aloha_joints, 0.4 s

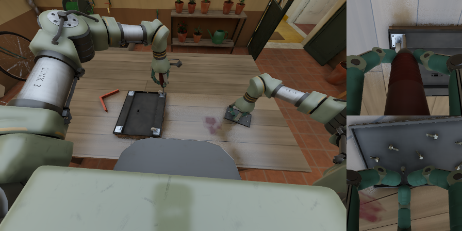R joints 70 53 -88 89 -125 93 -26, 482 -341 777, -9 5 -99, -83 -56 5, 12, tips 0 -14 133, 12 7 133, -12 7 133. L joints 100 16 -114 70 -98 88 -126, 591 97 919, -2 -1 -100, -86 -50 2, 26, tips 0 22 145, 18 -10 145, -18 -10 144. Torso joints 349. Base. Camera 96 3 1369, 53 4 -85, 7 -100 0
[1.750, 0.274, -1.984, 1.229, -1.712, 1.541, -2.192, 0.18, 0.000, 0.022, 0.145, 0.018, -0.010, 0.145, -0.018, -0.010, 0.144, 1.218, 0.926, -1.537, 1.558, -2.181, 1.631, -0.447, 0.08, 0.000, -0.014, 0.133, 0.012, 0.007, 0.133, -0.012, 0.007, 0.133, 0.349, 0.000, 0.000, 0.000]

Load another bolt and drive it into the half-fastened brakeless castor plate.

[1.728, 0.271, -1.985, 1.216, -1.716, 1.523, -2.192, 0.08, 0.002, -0.002, 0.131, -0.008, 0.009, 0.125, 0.005, 0.002, 0.130, 1.170, 0.918, -1.510, 1.535, -2.186, 1.600, -0.325, 0.08, 0.000, -0.014, 0.133, 0.012, 0.007, 0.133, -0.012, 0.007, 0.133, 0.349, 0.000, 0.000, 0.000]
